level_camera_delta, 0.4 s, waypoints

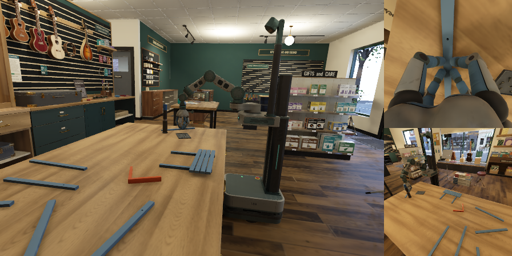R -73 375 1758, 1 100 0, -35 0 -94, 22, tips 0 -21 156, 19 0 156, 0 19 156, -21 0 156. Base. Camera 398, 1 21 98, 100 -4 0

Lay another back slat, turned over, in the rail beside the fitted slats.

R514465501500500500485t500511495i482500491m500484492r517500492 B500500500
